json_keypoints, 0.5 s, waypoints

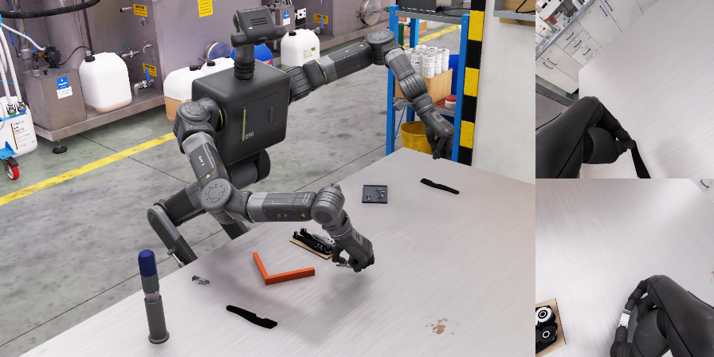R 628 -200 20, -34 1 -94, 74 61 -26, 13, tips 17 27 106, 17 65 108, 6 45 63, -10 43 56, -22 42 51. L 560 309 132, 0 0 -100, -100 0 0, 0, tips 7 -49 122, 18 -43 123, 6 -44 74, -10 -41 66, -21 -39 60. Base. Camera 1520 -1324 973, -65 62 -44, 71 70 -5
{"right": {"points": [669.1, -201.7, 133.0, 615.6, -210.6, 24.6, 640.5, -190.1, 15.8], "thumb": [17.4, 26.9, 106.5], "index": [17.3, 65.5, 108.3], "middle": [6.2, 45.0, 62.5], "ring": [-10.0, 43.2, 56.0], "little": [-21.7, 41.6, 51.2]}, "left": {"points": [560.5, 309.3, 251.6, 550.2, 309.0, 131.6, 570.2, 309.0, 131.6], "thumb": [7.4, -48.6, 122.0], "index": [18.1, -42.9, 122.8], "middle": [6.1, -43.7, 73.8], "ring": [-9.8, -40.6, 65.7], "little": [-21.3, -39.3, 59.5]}, "base": [0.0, 0.0, 0.000]}

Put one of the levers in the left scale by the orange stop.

{"right": {"points": [668.3, -190.4, 136.9, 625.2, -214.2, 27.0, 643.0, -208.0, 20.5], "thumb": [16.1, 29.6, 104.6], "index": [18.5, 58.7, 105.1], "middle": [6.3, 45.0, 62.5], "ring": [-10.1, 43.5, 55.8], "little": [-21.3, 41.5, 51.2]}, "left": {"points": [560.5, 309.4, 251.5, 550.3, 309.1, 131.5, 570.3, 309.2, 131.5], "thumb": [15.0, -42.8, 124.4], "index": [16.6, -50.1, 125.5], "middle": [6.1, -43.6, 74.2], "ring": [-9.8, -40.6, 65.1], "little": [-21.2, -39.3, 59.7]}, "base": [0.0, -0.1, 0.000]}
